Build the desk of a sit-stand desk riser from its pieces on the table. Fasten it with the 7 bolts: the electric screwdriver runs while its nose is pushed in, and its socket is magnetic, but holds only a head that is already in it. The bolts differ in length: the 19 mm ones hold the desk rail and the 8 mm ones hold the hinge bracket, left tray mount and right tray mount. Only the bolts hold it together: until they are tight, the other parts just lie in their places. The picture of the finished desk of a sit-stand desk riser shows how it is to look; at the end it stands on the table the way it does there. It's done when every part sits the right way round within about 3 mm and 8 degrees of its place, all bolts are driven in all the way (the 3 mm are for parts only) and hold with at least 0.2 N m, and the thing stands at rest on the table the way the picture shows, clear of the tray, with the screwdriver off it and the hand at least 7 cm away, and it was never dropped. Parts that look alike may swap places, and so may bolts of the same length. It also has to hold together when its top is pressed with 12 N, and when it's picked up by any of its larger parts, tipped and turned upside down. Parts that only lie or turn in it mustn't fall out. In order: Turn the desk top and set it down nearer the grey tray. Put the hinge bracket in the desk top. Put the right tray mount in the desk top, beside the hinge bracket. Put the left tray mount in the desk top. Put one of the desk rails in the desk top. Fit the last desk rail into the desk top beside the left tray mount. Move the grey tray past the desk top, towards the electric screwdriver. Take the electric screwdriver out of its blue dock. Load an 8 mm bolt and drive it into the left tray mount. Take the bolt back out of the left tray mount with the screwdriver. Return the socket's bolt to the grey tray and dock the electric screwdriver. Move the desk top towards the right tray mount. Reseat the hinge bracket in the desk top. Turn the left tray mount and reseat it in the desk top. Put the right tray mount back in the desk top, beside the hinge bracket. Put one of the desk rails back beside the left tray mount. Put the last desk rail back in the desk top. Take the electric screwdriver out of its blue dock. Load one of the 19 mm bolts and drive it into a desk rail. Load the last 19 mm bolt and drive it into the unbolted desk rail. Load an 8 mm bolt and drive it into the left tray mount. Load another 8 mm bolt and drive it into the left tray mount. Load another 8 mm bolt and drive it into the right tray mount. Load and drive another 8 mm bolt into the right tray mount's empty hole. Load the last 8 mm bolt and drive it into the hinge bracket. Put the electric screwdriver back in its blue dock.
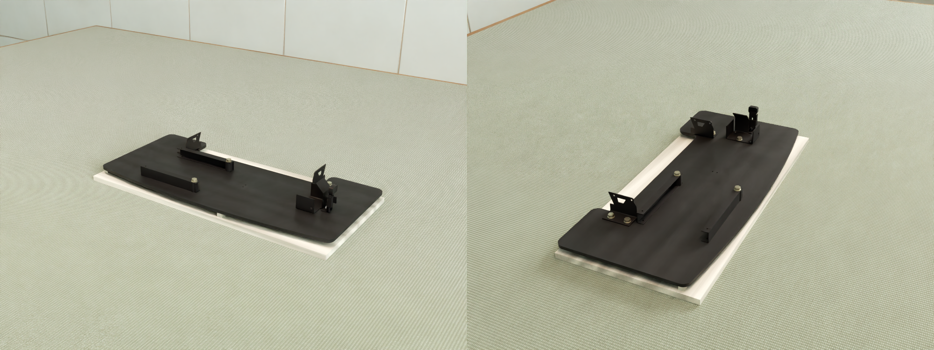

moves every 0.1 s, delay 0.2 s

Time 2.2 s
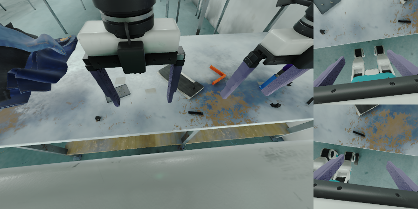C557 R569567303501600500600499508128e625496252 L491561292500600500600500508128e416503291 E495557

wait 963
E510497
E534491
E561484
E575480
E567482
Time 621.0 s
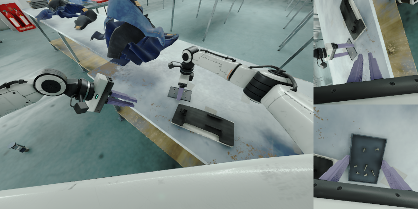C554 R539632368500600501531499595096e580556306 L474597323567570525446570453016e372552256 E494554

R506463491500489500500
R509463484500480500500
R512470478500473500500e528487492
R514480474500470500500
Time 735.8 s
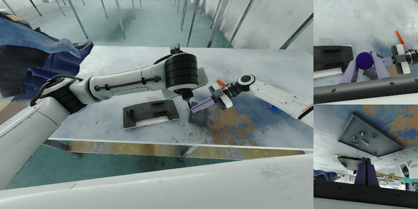C554 R549624330423562485519499402002e622564270 L531587331528578556590458513037e439555297 E494554

L500501500
L500501499
L500501499
L500501500
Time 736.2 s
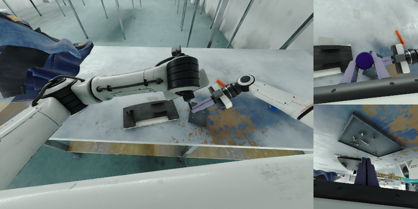C554 R549625330423562485519499402002e622564270 L532588331528578556590458513037e440555297 E494554

hold
L500500500
L501500500
L501500500
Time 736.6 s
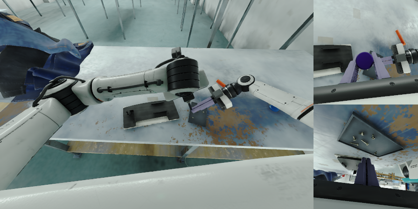C554 R549625330423562485519499402002e622564270 L532589331528578556590458513037e440556297 E494554

L501500500
L501501499
hold
L501500500
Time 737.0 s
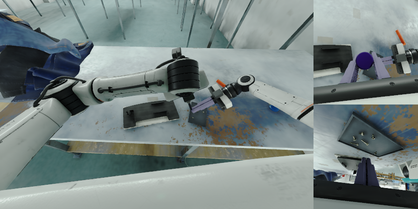C554 R549625330423562485519499402002e622564270 L532589331528578556590458513037e440556297 E494554

L502500500503506500500
L503499500506513501500
L503499500507516501500
L503499500508516501500
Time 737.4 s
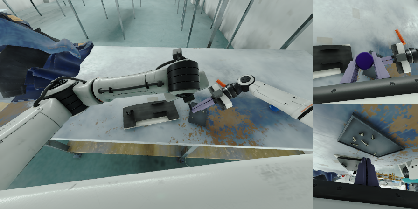C554 R550625330424563485519499402002e622564270 L533589331530577557590458509037e439556297 E494554

L503499499508516501500e479498499
L502499499507516501500
L503499500507517501500
L503499499507515501500
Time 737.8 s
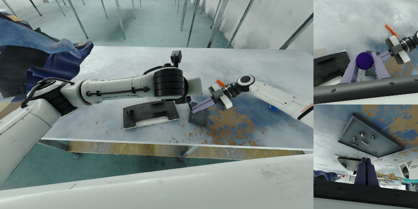C554 R550625330424563485519499402002e622564270 L534589330543571556590461481037e431556296 E494554

L502499499503505500500
L500499501497494499500
L499500501495490498500
L499500501497492498500
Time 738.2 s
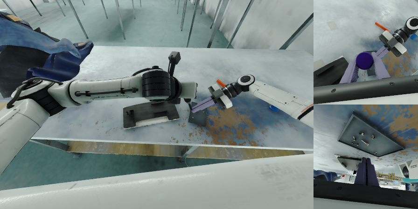C554 R549625330424563485519499402002e622564270 L534589330552567553585465461037e426555296 E494554

L500499500501501499500
L501498500505511500500e487496499
L501498499507515501500
L502498498508516501500
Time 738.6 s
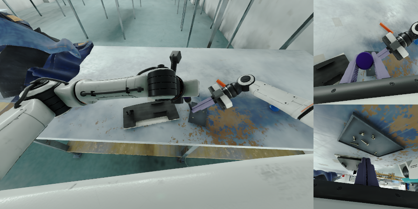C554 R549625330423562485519499402001e622564270 L534589331548569554588463470037e428556296 E494554

L503498499508516501500
L503498499508516501500
L503498499508516501500
L503498499508517501500
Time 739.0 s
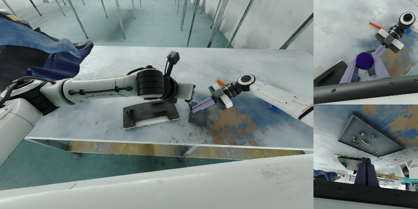C554 R549624330423562485519499402002e622564270 L535588330559564549578469446037e420554295 E494554

L502499499508517501500e488489498
L501499498507514500500
L500500499502504499500
L500500500497492499500
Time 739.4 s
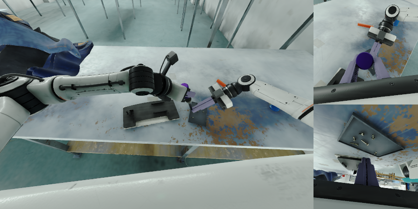C554 R550624330423562485519499402001e622564270 L536588329569561539562478425037e415550294 E494554

L500500501495488499500
L500500502495489498500
L499500501497493498500
hold
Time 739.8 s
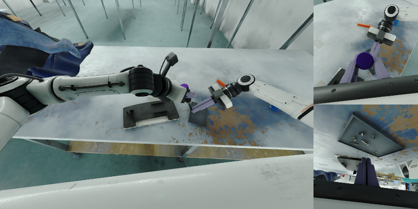C554 R549625330423563485519499402002e622564270 L536588329568561541564477426037e416551294 E494554

hold
hold
hold
hold
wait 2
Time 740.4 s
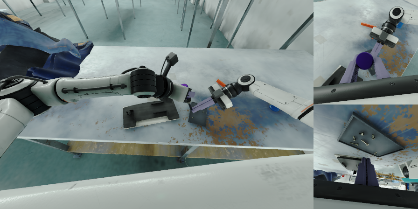C554 R549625330423563485519499402001e622564270 L535588329566562544569474433037e417553294 E494554

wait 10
L501499500
hold
hold
R499501499500500500514 L500499500
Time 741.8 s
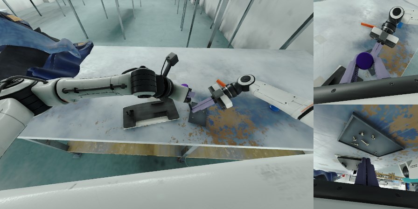C554 R549625330423562485519499402001e622564270 L535588330566562544569474433037e417553294 E494554

R499501499500500500511
R500500500
hold
hold
R503498500
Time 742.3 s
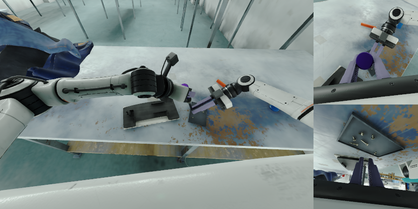C554 R549625330423562485519499402013e622564270 L536588330566561544569474433037e417553294 E494554

R506496501500500500510
R511495503
R514495503
R511496501
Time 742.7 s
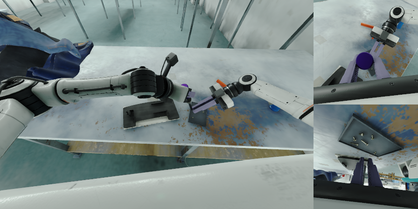C554 R551624330423562485519499402012e622563270 L536588330566561544569474433037e417553294 E494554

hold
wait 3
R500500500
hold
hold
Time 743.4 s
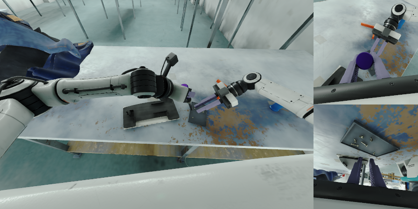C554 R555622330423562485519499402022e623562270 L536588330566561544569474433037e417553294 E494554

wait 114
L500498500
L500490500
L499482499500502501500
L496481499501510504500
R499500500500500500505 L493485499503519506500
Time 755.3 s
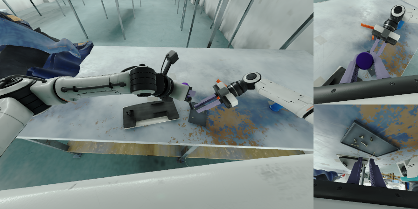C554 R555622331423562485519499402022e623563270 L536587330566561544569473433037e417552294 E494554

R496500498504497497500 L491492499504525508500
R492500494509492494500 L489498499505528509500
R488499487514487491500 L488501498506529509500
R483499481518483488504 L488502497506529509500
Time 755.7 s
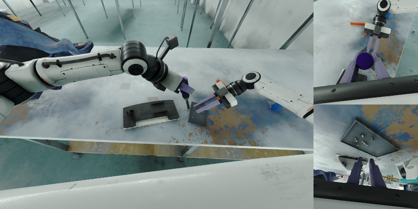C554 R554622330426565485522503403027e623562269 L532581329569567525548483414037e413542295 E494554

R482498478521481486500e507485496 L488502497505529509500
R483498478522481486503 L487502498505530509500
R483498480521481486500 L486502499505530509500
R482498481521480486503 L486503499505529509500
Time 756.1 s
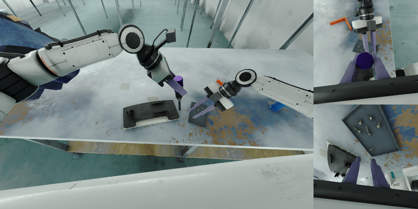C554 R546622322444582489549522416034e626558268 L526582328565576500507494400037e415541295 E494554

R481498484521480486500 L487504500506527508500
R480497488521481486503 L489505500505524507500
R479496493521481486500 L493508500503515505500
R478495496521480486500 L497511500502506503500e506499501
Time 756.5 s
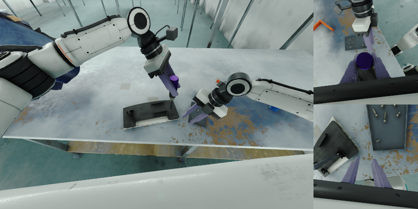C554 R539622315462593502574531440037e625556269 L521584328552583482469499405037e425539298 E494554

R477494500521480486500 L498511500
R477494503522481486500 L499508499
R476494505522481486500 L500505499
R476494507521481486500 L500501500
